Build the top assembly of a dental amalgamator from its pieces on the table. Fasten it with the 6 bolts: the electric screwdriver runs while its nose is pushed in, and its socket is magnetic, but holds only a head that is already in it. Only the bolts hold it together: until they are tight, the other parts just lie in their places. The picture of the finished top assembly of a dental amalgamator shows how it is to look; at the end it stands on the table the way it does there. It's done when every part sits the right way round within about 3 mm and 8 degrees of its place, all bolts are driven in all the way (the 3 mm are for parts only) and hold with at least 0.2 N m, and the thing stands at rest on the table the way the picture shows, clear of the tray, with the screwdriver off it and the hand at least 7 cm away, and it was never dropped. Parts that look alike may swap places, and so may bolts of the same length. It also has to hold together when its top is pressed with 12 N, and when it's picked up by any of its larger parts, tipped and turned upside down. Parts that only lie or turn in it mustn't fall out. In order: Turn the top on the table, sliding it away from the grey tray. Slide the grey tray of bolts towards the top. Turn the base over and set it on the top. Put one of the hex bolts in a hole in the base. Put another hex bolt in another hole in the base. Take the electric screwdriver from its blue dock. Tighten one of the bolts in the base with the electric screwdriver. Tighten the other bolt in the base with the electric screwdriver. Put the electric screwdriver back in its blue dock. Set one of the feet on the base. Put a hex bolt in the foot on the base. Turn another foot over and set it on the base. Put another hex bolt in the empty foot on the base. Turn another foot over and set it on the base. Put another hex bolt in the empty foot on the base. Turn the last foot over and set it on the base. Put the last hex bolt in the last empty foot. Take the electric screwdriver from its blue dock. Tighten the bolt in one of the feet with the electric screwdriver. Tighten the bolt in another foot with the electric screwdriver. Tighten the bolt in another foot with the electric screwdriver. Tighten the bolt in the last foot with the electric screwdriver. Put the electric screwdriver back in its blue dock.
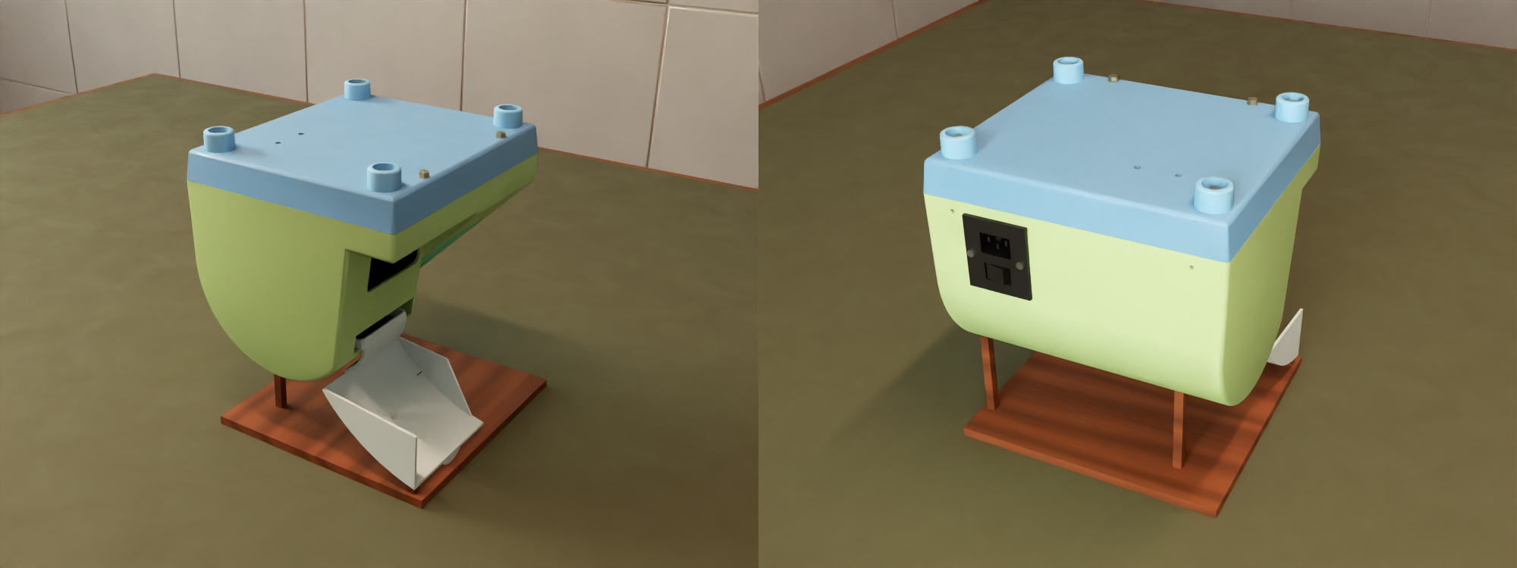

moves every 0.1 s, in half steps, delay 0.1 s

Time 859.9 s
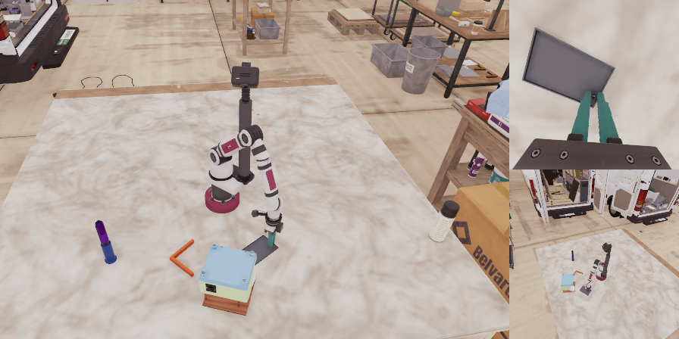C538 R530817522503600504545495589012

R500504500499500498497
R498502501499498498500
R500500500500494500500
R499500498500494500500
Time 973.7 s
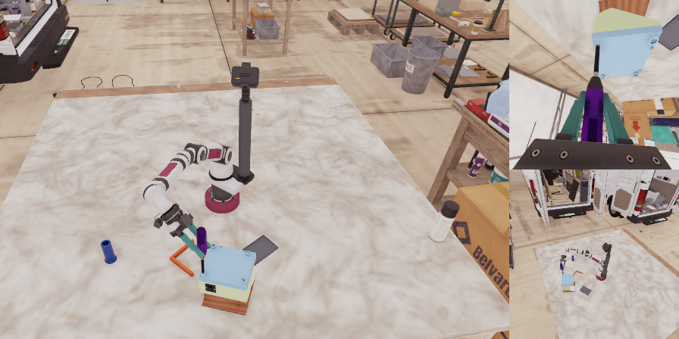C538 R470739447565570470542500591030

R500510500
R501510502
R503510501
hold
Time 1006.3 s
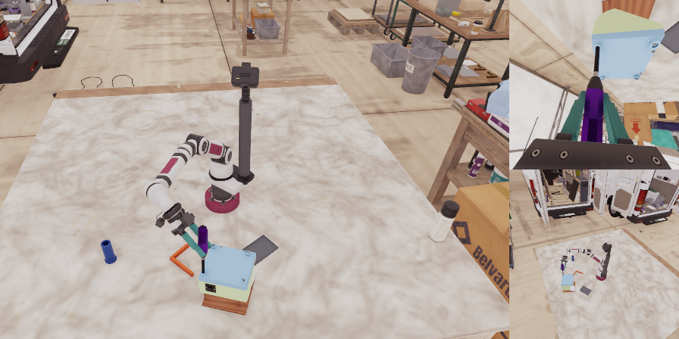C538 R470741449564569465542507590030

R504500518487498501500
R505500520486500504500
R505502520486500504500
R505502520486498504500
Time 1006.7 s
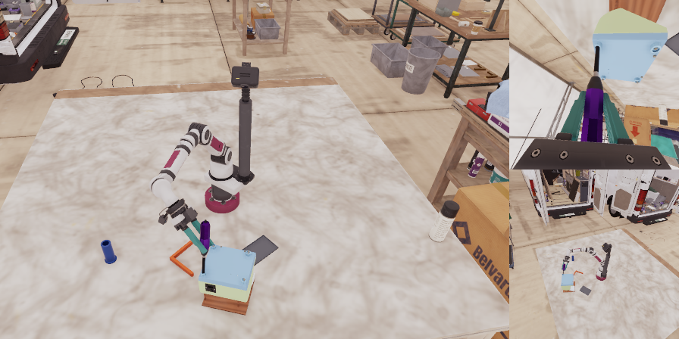C538 R471741452562565456542519589030

R503502521486498504500
R502502519486500504500
R504502518486500504500
R503502516485498507500
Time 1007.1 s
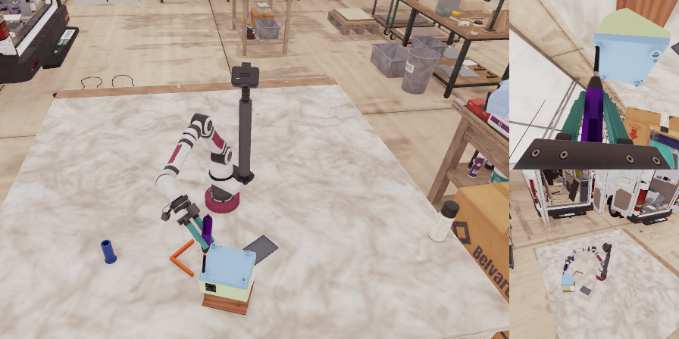C538 R472741456561561449542530585030

R502502514487498506500
R503500512489500505500
R502496508491500504500
R502490504495500503500
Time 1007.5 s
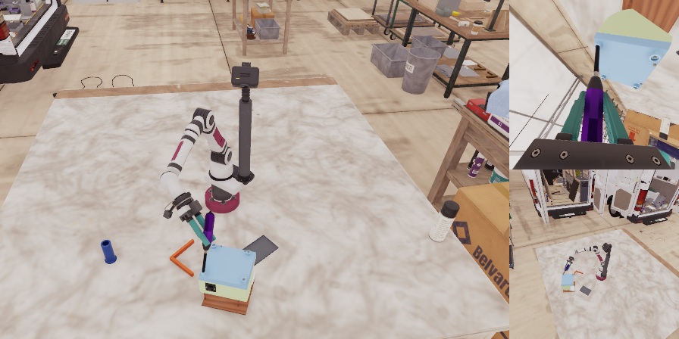C538 R473742459559557443541540582030

R510480498
R520472491504500498500
R536470477514500496500
R551472463523500492500
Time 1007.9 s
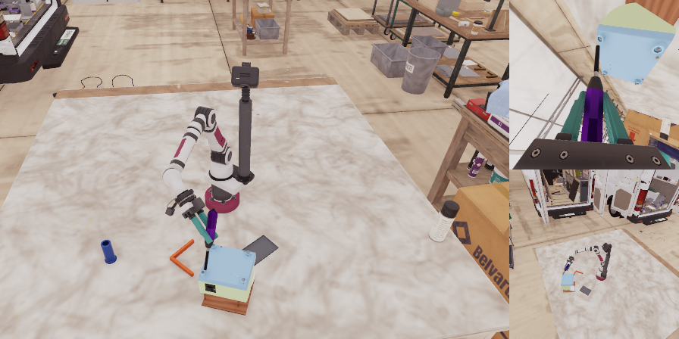C538 R476738457559559444540539583030

R565478455526500490500
R573484453528500489500
R571490454526500490500
R563494456523500492500
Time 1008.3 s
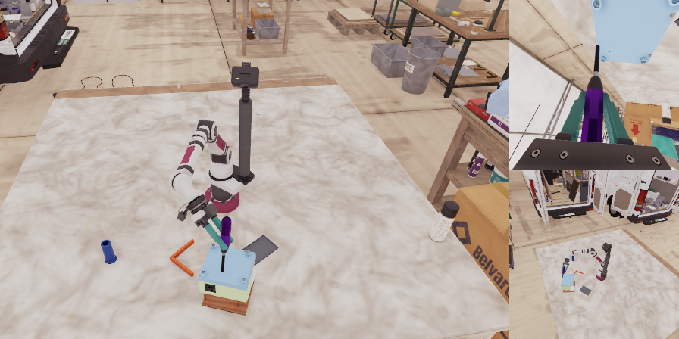C538 R490734448563566458541518589030

R551498463518500492500
R540500473514500492500
R528500480508500494500
R522502486505500497500
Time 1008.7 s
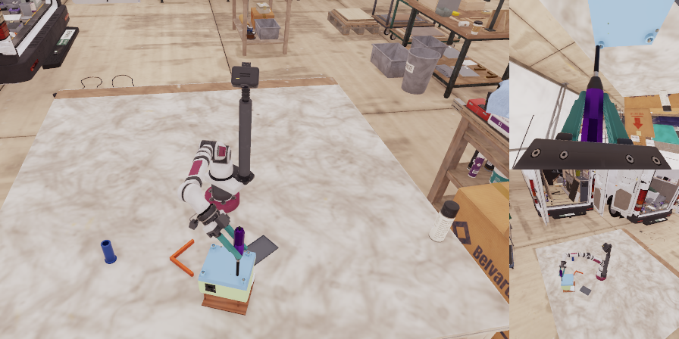C538 R500734441566568467542503591030

R518502492504500498500
R515502495
R510502498
hold
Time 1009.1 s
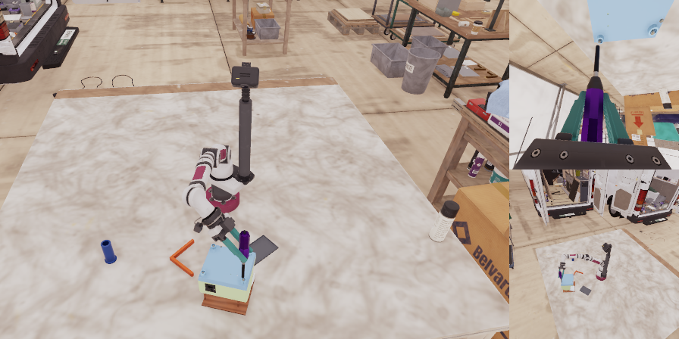C538 R504735439566568469542501591030

hold
hold
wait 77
R499498503
R499500507
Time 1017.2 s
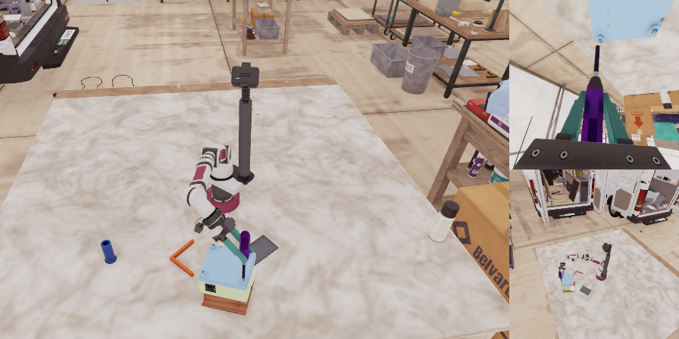C538 R504735439566568469542501591030

R501502511
R501502513
R501502513
R501500511
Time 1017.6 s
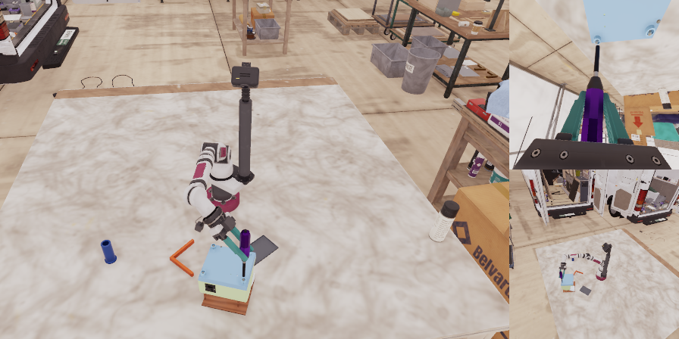C538 R504735441566568468542501591030

R501502513
R500504513
R501510511
R501516506
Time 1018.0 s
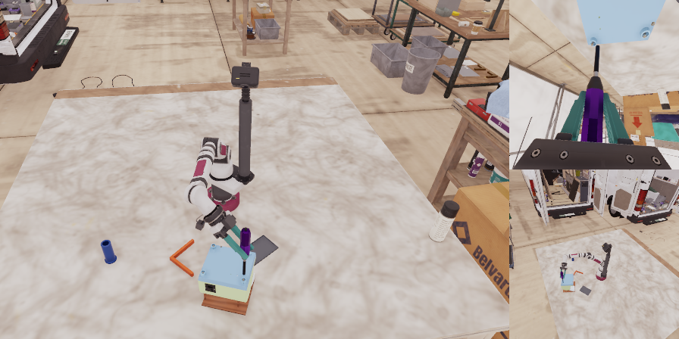C538 R504736444566568468542501591030

R500522504
R498524501
R499516498
R499508498
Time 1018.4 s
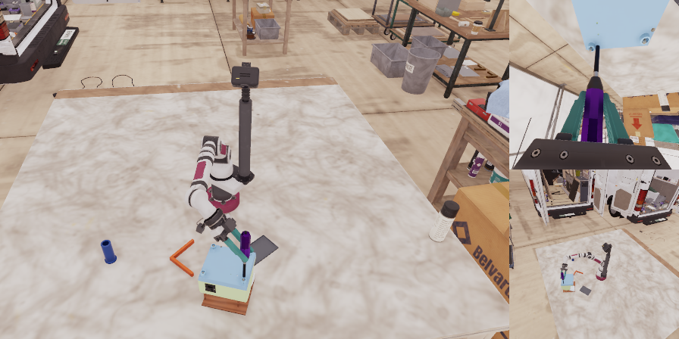C538 R504741444566568469542501591030

R499502498
R501500497
R501498497
hold
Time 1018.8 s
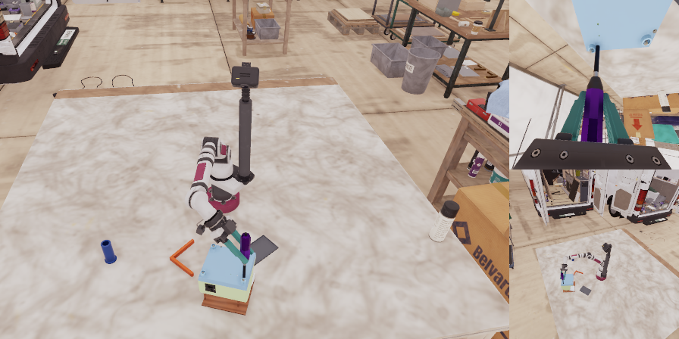C538 R505742444566568469542501591030

R499498498
R498498496
R498498496
hold
